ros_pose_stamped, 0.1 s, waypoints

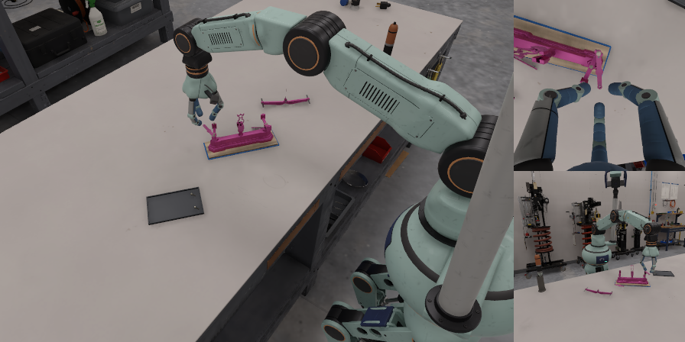R 665 28 116, 0 0 -100, 77 64 0, 31, tips 0 -24 147, 20 12 146, -20 12 146. Base. Camera -14 649 836, 42 -54 -73, -79 -61 -1
pose: {position: {x: 0.6649, y: 0.0283, z: 0.1163}, orientation: {x: -0.425, y: -0.905, z: -0.001, w: 0.001}}
gripper: {position: 0.0314}
thumb: {thumb_x: 0.0000, thumb_y: -0.0236, thumb_z: 0.1466}
index: {index_x: 0.0204, index_y: 0.0124, index_z: 0.1465}
middle: {middle_x: -0.0204, middle_y: 0.0119, middle_z: 0.1464}
base: {forward: 0.0000, left: 0.0000, turn_left: 0.000}

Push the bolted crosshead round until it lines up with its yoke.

pose: {position: {x: 0.6656, y: 0.0289, z: 0.1101}, orientation: {x: -0.425, y: -0.905, z: -0.001, w: 0.001}}
gripper: {position: 0.0312}
thumb: {thumb_x: 0.0000, thumb_y: -0.0240, thumb_z: 0.1464}
index: {index_x: 0.0204, index_y: 0.0125, index_z: 0.1464}
middle: {middle_x: -0.0211, middle_y: 0.0123, middle_z: 0.1463}
